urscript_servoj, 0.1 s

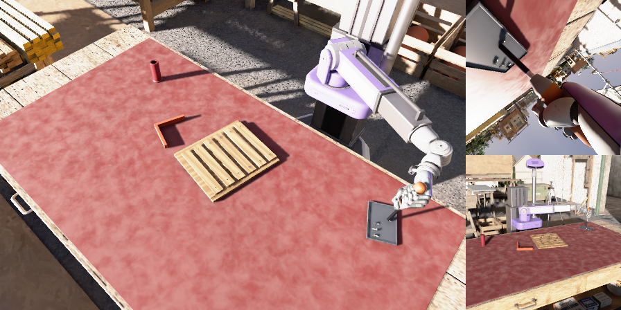R joints -56 96 165 -74 -58 -28, 635 497 159, 81 -59 1, 56 77 -30, 0, tips 36 65 102, 19 31 73, 5 29 74, -8 26 69, -20 27 68. Torso joints 400. Base. Camera 1391 502 1092, -48 -41 -77, -64 77 0
servoj([-0.9691, 1.6743, 0.165, -1.2892, -1.0128, -0.4880])
rq_move(255)
set_thumb([0.036, 0.065, 0.102])
set_index([0.019, 0.031, 0.073])
set_middle([0.005, 0.029, 0.074])
set_ring([-0.008, 0.026, 0.069])
set_little([-0.020, 0.027, 0.068])
set_torso([0.400])
set_base([0.000, 0.000, 0.0000])

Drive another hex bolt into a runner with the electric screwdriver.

servoj([-0.9714, 1.6787, 0.151, -1.2673, -0.9751, -0.5052])
set_thumb([0.035, 0.069, 0.100])
set_index([0.019, 0.030, 0.063])
set_middle([0.005, 0.030, 0.072])
set_ring([-0.008, 0.029, 0.052])
set_little([-0.018, 0.027, 0.052])
